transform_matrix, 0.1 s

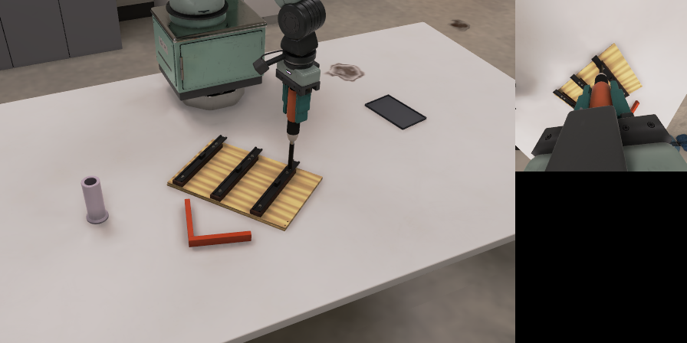R 436 38 183, 0 1 -100, 99 15 0, 35. Camera 1382 -508 884, -70 34 -63, 42 91 2
matrix: -0.154 0.988 -0.001 0.436 0.988 0.154 0.005 0.038 0.005 0.000 -1.000 0.183; gripper: 0.035

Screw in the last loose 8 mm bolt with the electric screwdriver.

matrix: -0.154 0.988 -0.001 0.435 0.988 0.154 0.006 0.037 0.006 0.000 -1.000 0.178; gripper: 0.000
